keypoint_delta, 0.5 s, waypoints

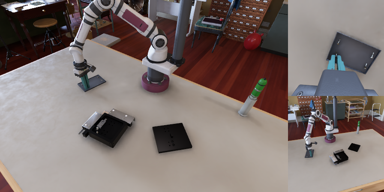R -334 637 757, -1 100 0, 51 0 86, 6. Camera 652, 1 68 73, 100 -1 0

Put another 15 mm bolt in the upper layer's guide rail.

R502472497509499496503500486
